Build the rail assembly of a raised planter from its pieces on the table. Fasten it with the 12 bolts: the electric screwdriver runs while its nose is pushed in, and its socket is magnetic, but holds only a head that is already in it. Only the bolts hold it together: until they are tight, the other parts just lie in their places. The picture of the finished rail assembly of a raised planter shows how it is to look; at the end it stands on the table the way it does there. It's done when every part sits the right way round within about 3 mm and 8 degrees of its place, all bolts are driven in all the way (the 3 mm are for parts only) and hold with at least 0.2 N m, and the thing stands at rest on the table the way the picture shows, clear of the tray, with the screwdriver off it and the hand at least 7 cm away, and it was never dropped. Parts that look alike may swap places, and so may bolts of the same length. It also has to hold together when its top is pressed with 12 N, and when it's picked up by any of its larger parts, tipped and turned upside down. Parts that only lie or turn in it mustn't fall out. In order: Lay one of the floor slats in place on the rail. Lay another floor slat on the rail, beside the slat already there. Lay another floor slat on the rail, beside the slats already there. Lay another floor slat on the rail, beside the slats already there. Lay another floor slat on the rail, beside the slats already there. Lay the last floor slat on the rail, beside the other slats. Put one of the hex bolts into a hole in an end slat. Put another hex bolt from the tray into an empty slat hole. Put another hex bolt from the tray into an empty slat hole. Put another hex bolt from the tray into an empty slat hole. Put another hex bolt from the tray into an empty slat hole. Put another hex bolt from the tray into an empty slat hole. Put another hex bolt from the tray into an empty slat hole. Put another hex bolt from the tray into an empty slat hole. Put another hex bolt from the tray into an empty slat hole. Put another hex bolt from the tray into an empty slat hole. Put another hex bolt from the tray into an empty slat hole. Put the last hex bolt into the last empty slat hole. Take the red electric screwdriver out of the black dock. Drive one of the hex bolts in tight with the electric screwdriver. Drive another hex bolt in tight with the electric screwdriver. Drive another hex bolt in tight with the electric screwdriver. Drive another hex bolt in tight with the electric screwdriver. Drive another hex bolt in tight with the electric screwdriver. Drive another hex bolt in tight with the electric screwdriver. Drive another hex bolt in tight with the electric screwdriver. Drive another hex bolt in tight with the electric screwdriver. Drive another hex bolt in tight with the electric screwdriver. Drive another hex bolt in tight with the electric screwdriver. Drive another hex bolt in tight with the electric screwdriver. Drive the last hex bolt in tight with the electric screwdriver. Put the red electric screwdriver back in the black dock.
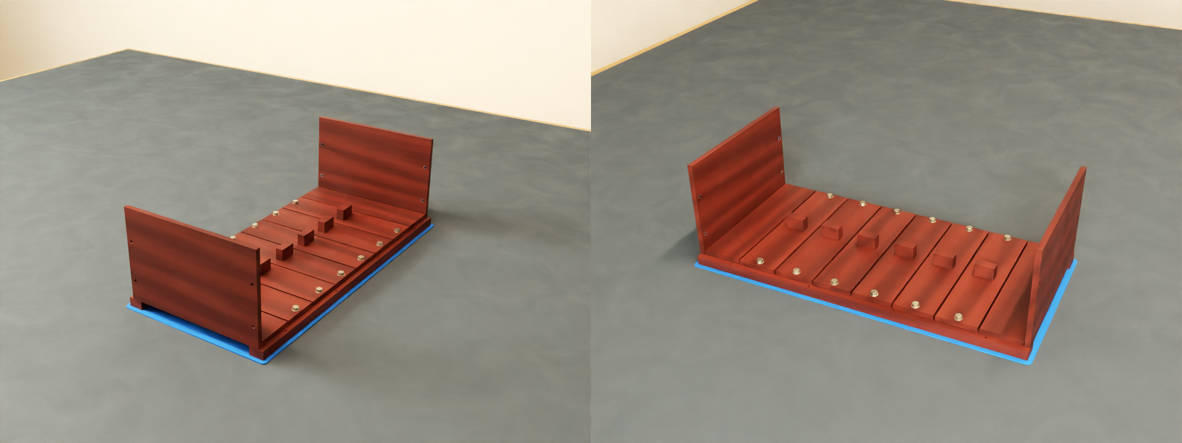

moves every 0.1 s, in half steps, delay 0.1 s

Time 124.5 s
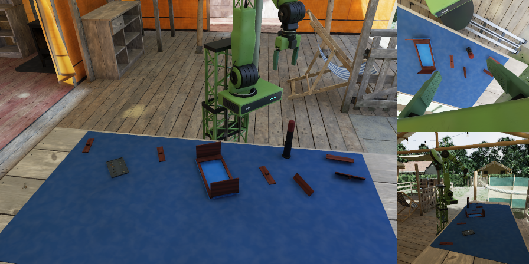C534 R601647605499600501588500547104e556518688

hold
hold
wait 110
R502498498
R507488495500498500500
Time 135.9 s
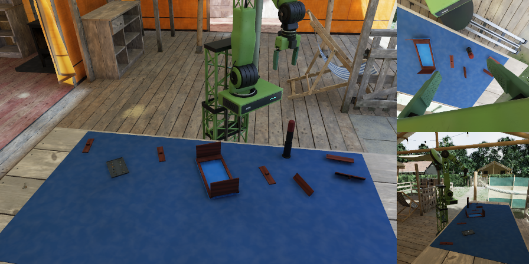C534 R601647605499600501588500547104e556518687

R515484490500494500500
R537494477500488500500
R559512464500486500460
R575534454500484500460
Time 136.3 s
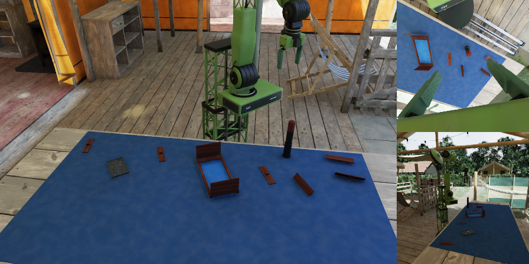C534 R611647599499600501584500555097e560518681

R579548452500482500460
R579556450500482500469
R577560450500484498500
R571564453500484498500
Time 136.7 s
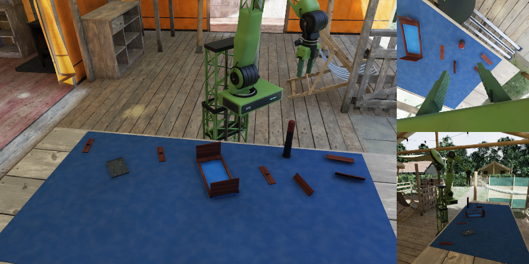C534 R626658589499600501577500564058e575519659

R569568453498484498500
R571568453498484498500
R570568457500486498500
R570572459500486500500
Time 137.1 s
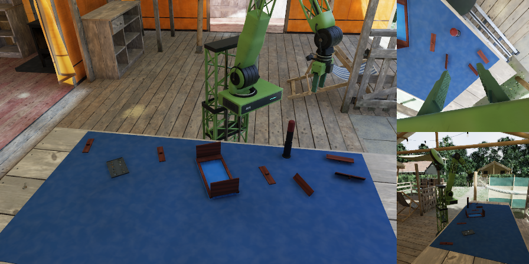C534 R643674579499600501568500573058e592525640

R570574459498486500500
R568574461498486498500
R564574458498486498500
R562580458500486498500
